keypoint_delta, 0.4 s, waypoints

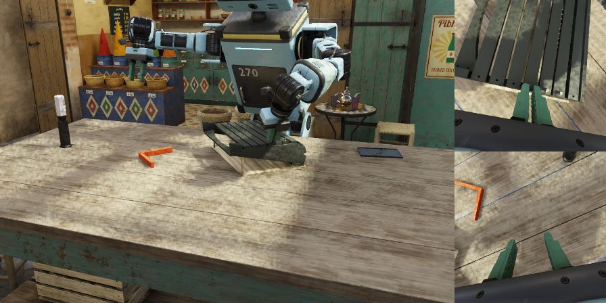R -373 243 1686, -14 97 -22, -86 0 51, 44. L 141 377 1266, -14 84 52, 94 -5 33, 6. Base. Camera 498, 0 32 95, 100 1 0

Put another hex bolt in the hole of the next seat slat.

R500500500 L500502501493500497505500501 B500500500
